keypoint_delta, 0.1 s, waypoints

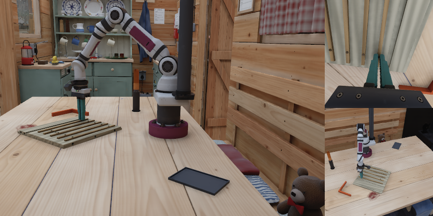R -367 354 1340, 0 100 0, -86 0 52, 5. Camera 1149, 1 22 98, 100 -2 0

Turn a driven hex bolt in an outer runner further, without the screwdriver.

R500499500496501502504501497
